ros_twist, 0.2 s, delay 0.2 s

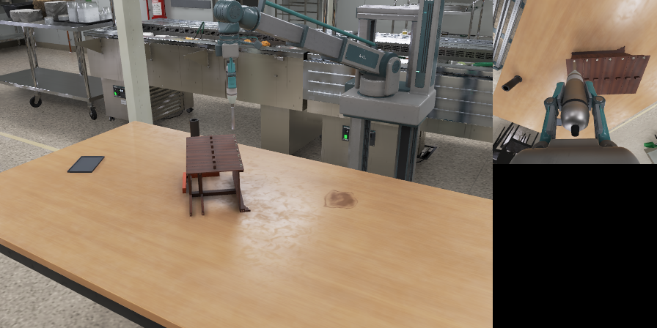R 821 -240 353, 0 1 -100, 78 63 0, 34. Base. Camera 2148 689 763, -76 -51 -40, -54 84 -3

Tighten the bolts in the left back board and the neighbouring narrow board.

twist: {linear: {x: 0.000, y: 0.000, z: 0.000}, angular: {x: 0.00, y: 0.00, z: 0.00}}
gripper: {position: 0.000}
cmd_vel: {linear: {x: 0.000, y: 0.000}, angular: {z: 0.00}}
